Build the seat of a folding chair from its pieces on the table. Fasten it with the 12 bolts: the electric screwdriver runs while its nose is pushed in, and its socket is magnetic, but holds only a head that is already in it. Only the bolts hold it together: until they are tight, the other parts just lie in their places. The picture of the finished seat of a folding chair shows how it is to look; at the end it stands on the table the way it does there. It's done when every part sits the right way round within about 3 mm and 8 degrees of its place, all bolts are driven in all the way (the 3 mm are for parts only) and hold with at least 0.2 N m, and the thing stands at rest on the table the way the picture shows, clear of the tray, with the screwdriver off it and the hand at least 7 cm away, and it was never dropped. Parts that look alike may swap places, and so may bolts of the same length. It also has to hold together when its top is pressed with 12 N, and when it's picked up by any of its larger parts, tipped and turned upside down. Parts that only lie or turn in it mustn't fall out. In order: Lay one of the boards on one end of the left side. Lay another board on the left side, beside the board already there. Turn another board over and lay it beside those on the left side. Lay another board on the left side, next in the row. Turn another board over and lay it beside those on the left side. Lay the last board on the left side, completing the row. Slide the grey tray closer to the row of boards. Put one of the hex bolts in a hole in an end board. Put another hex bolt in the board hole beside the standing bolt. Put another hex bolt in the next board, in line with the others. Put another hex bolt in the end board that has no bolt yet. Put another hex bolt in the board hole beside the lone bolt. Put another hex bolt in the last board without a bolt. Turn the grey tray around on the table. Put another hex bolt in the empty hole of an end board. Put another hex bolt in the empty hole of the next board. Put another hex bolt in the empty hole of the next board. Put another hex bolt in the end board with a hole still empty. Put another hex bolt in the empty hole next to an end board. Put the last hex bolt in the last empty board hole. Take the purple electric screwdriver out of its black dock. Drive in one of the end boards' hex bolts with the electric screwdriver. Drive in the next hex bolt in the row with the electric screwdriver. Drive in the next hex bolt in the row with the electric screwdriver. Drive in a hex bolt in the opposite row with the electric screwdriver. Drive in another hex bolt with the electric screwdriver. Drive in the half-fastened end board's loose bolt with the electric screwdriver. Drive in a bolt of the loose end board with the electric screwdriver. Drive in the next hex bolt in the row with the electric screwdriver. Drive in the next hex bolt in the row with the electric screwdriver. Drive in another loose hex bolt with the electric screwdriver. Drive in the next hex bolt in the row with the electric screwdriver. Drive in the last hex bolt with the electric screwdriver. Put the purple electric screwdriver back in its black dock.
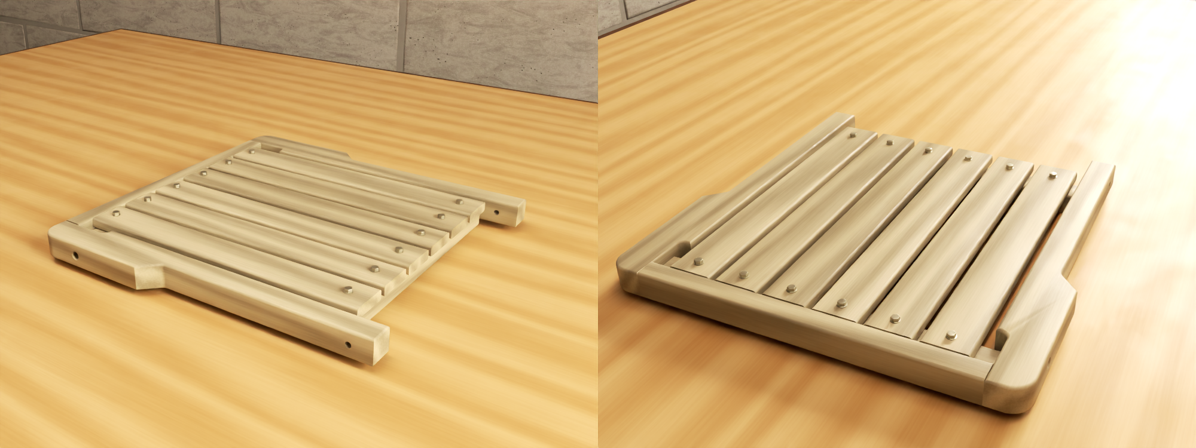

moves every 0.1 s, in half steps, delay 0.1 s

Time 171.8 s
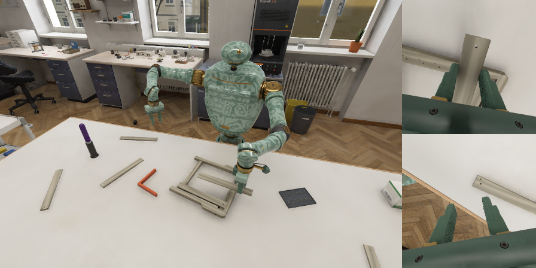C536 R423671528501600499414500448041e421608600 L537678395500600500455500411033e590637443

B502485480
hold
hold
R503498500
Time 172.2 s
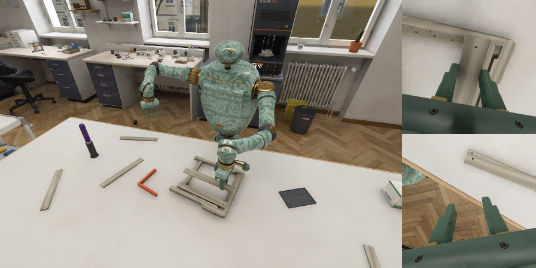C536 R419670534501600499413500451041e419608607 L528679397500600500452500412033e582637444

hold
hold
hold
hold
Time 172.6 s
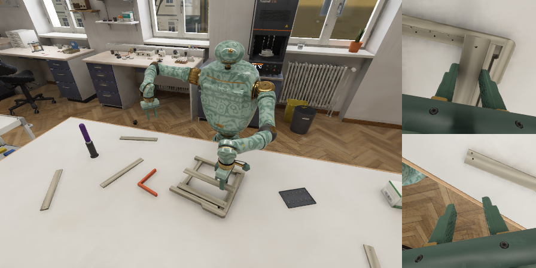C536 R419671534501600499413500451041e419608607 L528678397500600500452500412033e582637444

hold
hold
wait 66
L500500500
L499506502
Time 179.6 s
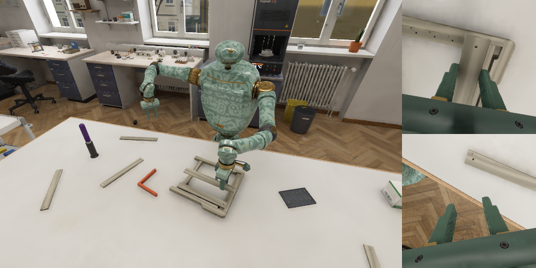C536 R419671534501600499413500451041e419608607 L528679397500600500452500412033e582637444

L498514503
L495524507
L492534509
L489544512
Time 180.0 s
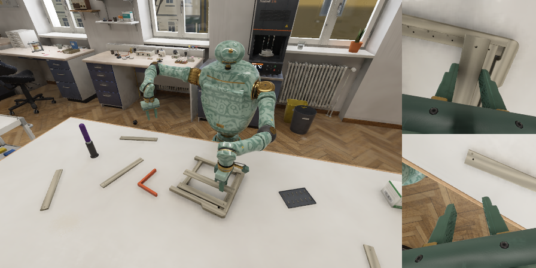C536 R419671534501600499413500451041e419608607 L527684398500600500452500412033e582639445

L489548512
L490544510
L490534508
L494522505
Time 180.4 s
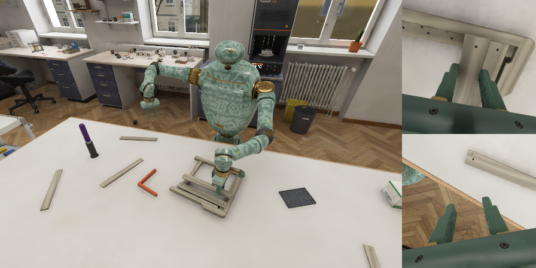C536 R419671534501600499413500451041e419608607 L524693400500600500452500412033e580644447

L498512503500498500500
L499506502
hold
hold
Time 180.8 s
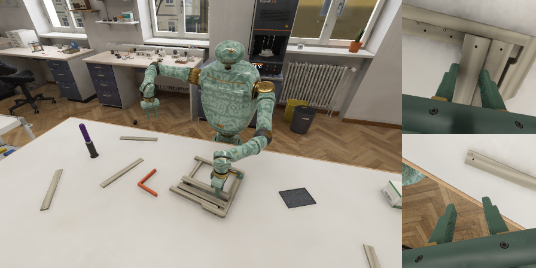C536 R419671534501600499413500451041e419608607 L524695401500600500453500412033e579645447

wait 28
L500500500
L499502502
L499506502
L500510500
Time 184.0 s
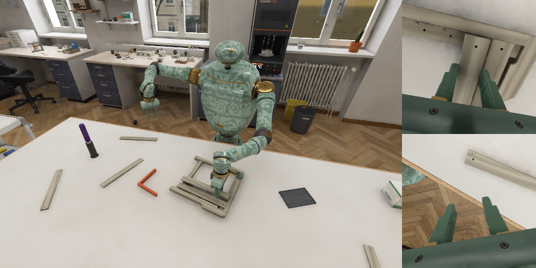C536 R419671534501600499413500451041e419608607 L524696401500600500453500412033e579645447

L500510500498500499500
L500508500
L500504500497500498500
L502502501
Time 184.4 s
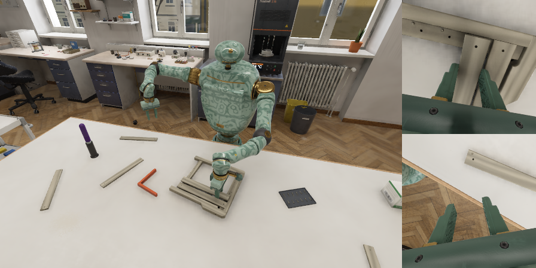C536 R419671534501600499413500451041e419608607 L524698400501600499453499412033e579646448

L502500501500500497500
L503500500
hold
hold
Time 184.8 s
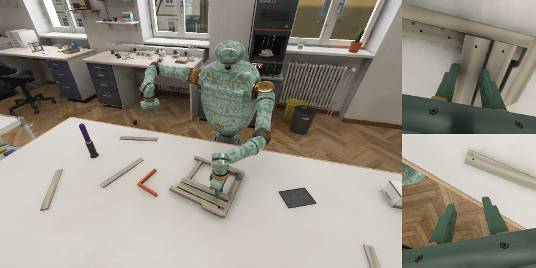C536 R419671534501600499413500451041e419608607 L524698400502600499453500412033e578645448

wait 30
L500500500500502500514
L500500500500502500508
hold
hold
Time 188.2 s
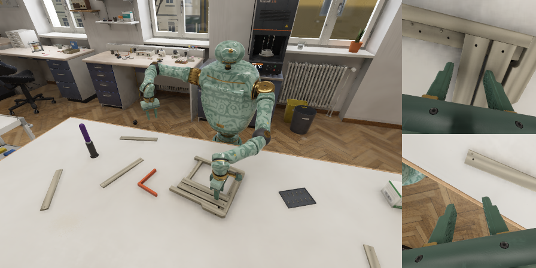C536 R419671534501600499413500451041e419608607 L524698400502600499452500412041e578645448

hold
L502498501
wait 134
R500500500500498500517 L500496500
R500502497500492500500 L500488500
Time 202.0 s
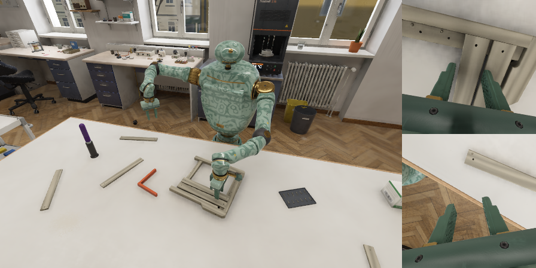C536 R419671534501600499413500451046e419608606 L524698400502600499452500412041e578645448

R499506492500484500500 L502478501
R499512487500476500500 L503466502
R500518483500464500500 L513456506
R498522479500454500500 L525450513
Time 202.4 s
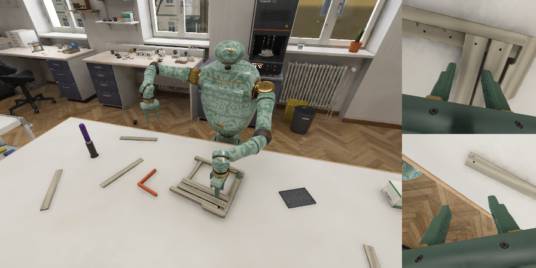C536 R418673532501600500421500439058e418607603 L524693401502600498452500412041e580643446

R497524473500448500500 L544450521
R498526472500444500500 L558456528
R497526473499442502500 L574466537
R496524475497444500500 L588476542502500501500
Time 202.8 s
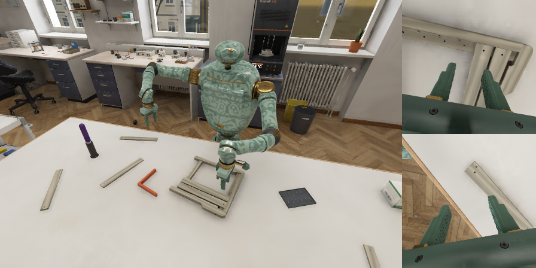C536 R417679525501600500455501411058e416606596 L536682406502600497452499412041e596642444

R497522476500450500500 L594478546
R495518479500458500500 L594476551504498501500
R497514483500468500500 L594476551
R499510492500478500500 L596476547504500501500
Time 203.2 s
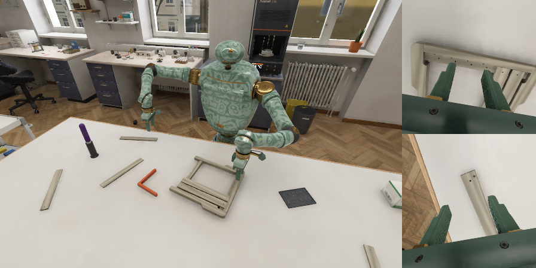C536 R417683521501600500484501401058e416606590 L553678415501600498453498412041e620638447

R500506497499488502500 L598476544
L597476546
L588476545
L573482539
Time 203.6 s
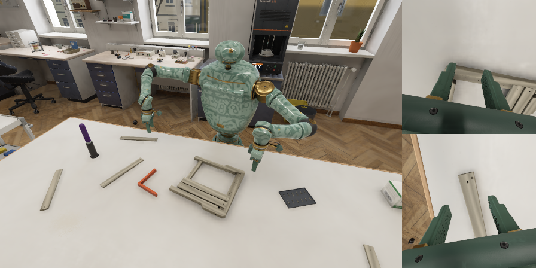C536 R417685520501600500491500400058e415606589 L576672426500600498453498412041e641630456

L555488529
L537490521
L521494512502500501500
L508498506502500501500
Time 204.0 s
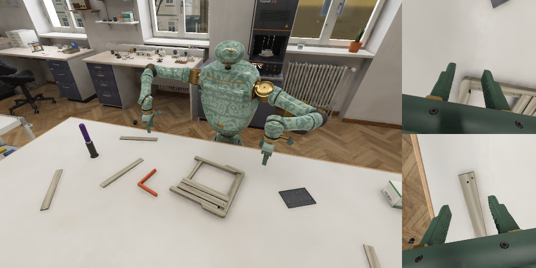C536 R417685520501600500491500400058e415606589 L584670430500600499453499412041e649624462

R500498500
hold
hold
L502498501
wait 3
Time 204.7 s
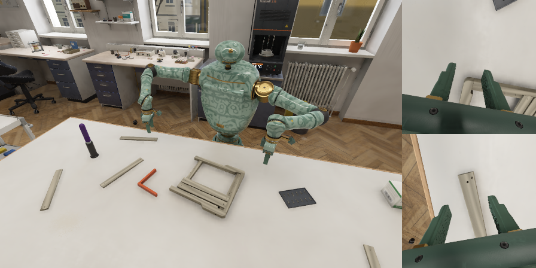C536 R417684520501600500491500400058e415606589 L585670430500600499453499412041e650623462

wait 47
R499504502
R496512499
R490526500
R486542500
R483554500
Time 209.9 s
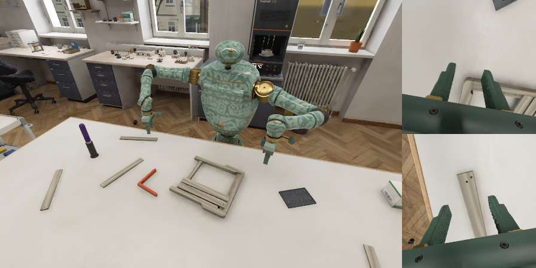C536 R415689520501600500491500400058e415608587 L585670430500600499453499412041e650623462

R478560500
R478556500
R486546500
R493532500498500499500
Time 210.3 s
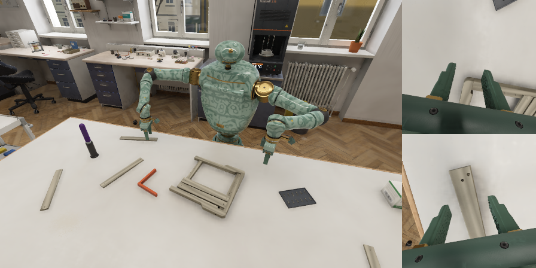C536 R411701520501600501491501400058e415613584 L585670430500600499453499412041e650623462

R496518502
R499508502
hold
hold
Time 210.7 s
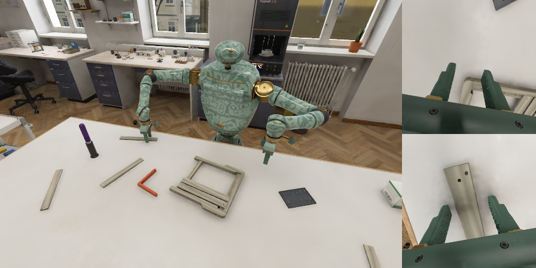C536 R410705520501600500491500400058e415614583 L585670430500600499453499412041e650623462

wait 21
R500500503
R501500506
R500498507500500500460
R499498504500500500460
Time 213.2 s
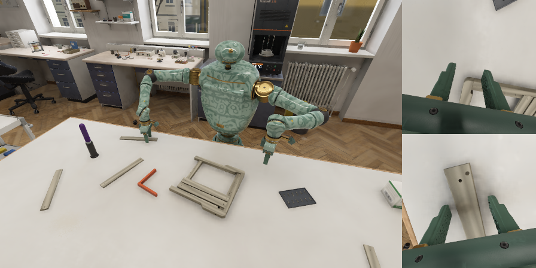C536 R410705521501600500491500400040e415614584 L585670430500600499453499412041e650623462

R502500501500500500460
hold
R502494501
R500486500
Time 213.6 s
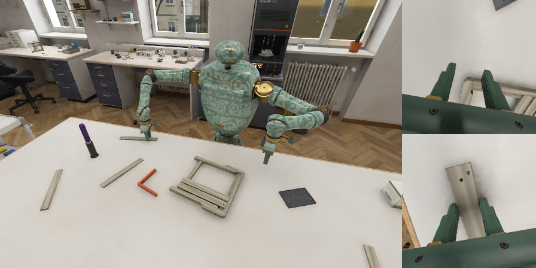C536 R410705521501600500491500400033e415614584 L585670430500600499453499412041e650623462

R502470497498500499500 L494500501500502503517
R509452494498500496500 L485498504503504507500
R521436490494500491500 L468496507504506512500
R536426484488500482500 L446494511505508521500
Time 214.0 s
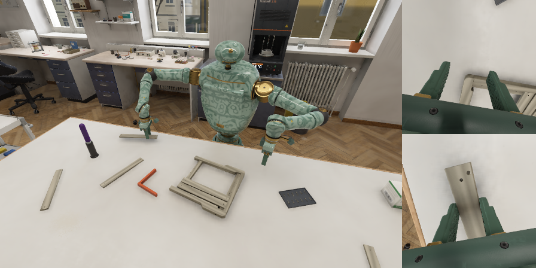C536 R412695519505600497491498400033e415611588 L581670431495600501450498413058e649624461

R552420478482500473500 L423492517508514530500e478530487
R567418471478498465500 L402486525510518538500
R574418467474498460500 L393484528512520542500
R576420465472500456500 L387482529512520545500
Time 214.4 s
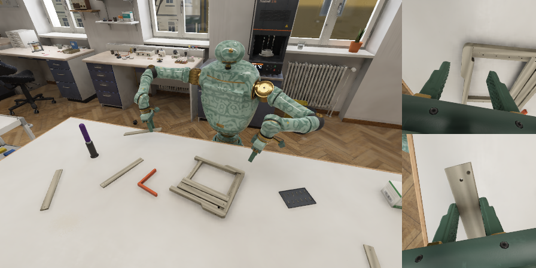C536 R425678513527595482490485402033e416609594 L562667436470595510441491420058e643632458

R578420462470500455500 L386480530512522545500
R582418459470498455500 L387480533512522545500
R583418461470498455500 L387480536513520548500
R582420462470500455500 L387480536513520548500e433574498
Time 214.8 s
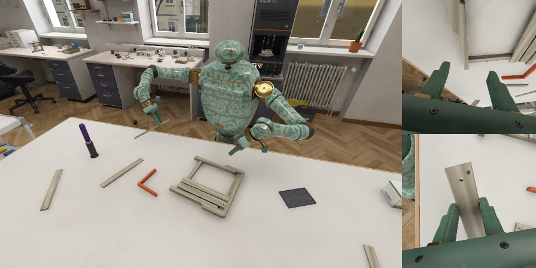C536 R443661505555575465483469406033e416611597 L537664442444579526434477428058e631644455

R581426464469500454500e501508506 L389480533511520547500
R580436466468500451500 L392480529512520545500
R581444464465500449500 L404480526510518541500
R585454462465500449500 L419484522509516536500
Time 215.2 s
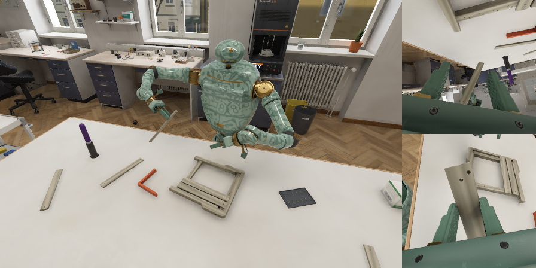C536 R460647498576542451470456415033e416614597 L514660449428555542434462435058e614657455

R585460459464500446500 L440488517508510527500
R583464458464500446500e496552456 L460492511505506518500
R579468460464502446500 L478494507500504510500
R580470463466502447500 L491496503
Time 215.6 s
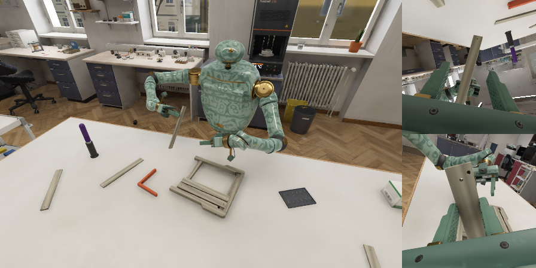C536 R477639489585498447453451427033e416625588 L505658451423543548436455438058e605663457

R573474468470502452500e522608447
R562480475474500460500e532614457
R544486482480500469500
R528490491486502478500e531568480
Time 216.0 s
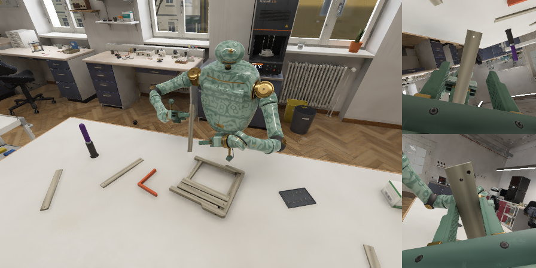C536 R490634483579464451439454436033e421645578 L504658451423542548436454438058e605663457

R517494497494502488500
hold
R503500500500500497500 L500500500
hold
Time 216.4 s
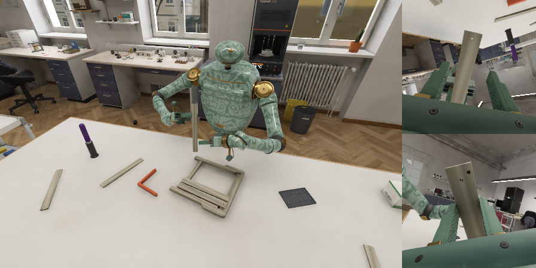C536 R493634482576457451435456438033e424651577 L504658451423542548436454438058e605663457

hold
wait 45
L497502505
L490504510502500501500
L483508515
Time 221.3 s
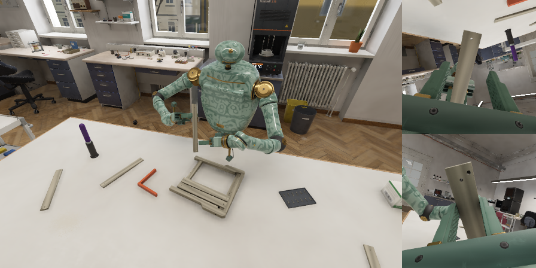C536 R493634482576457451435456438033e424651577 L504658452423542548436454438058e604663457

L477514518
L472518522501502498500
L471518524
L474514521
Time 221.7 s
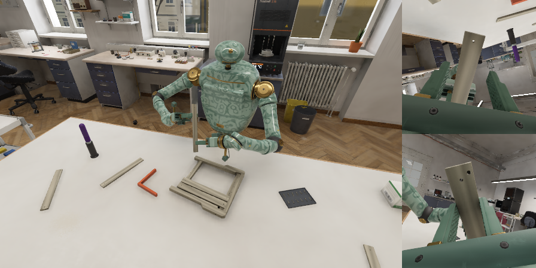C536 R493634482576457451435456438033e424651577 L498661456424542550435455438058e600666459

L480510518502500501500
L488506511
L494504505
hold
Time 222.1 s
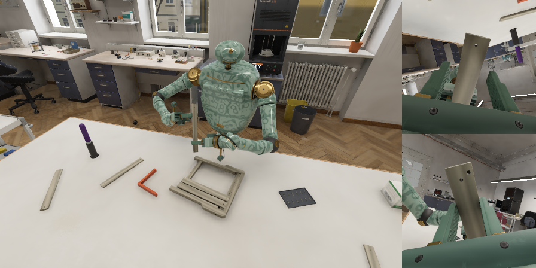C536 R493634482576457451435456438033e424651577 L494663459424541550435456438058e597667460

L499500502
hold
hold
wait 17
L502498501500500500460
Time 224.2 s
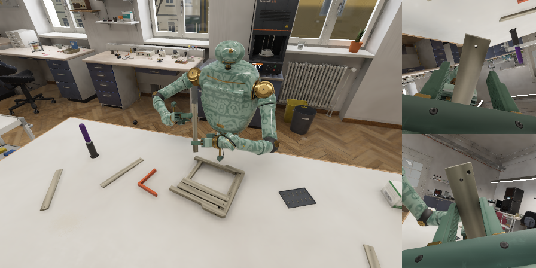C536 R493634482576457451435456438033e424651577 L494664459424541550435456438057e597667460

L502498501500500500460
L500498500500500500460
L500498500500500500490
L500500500500500500490
L502500501500500500490
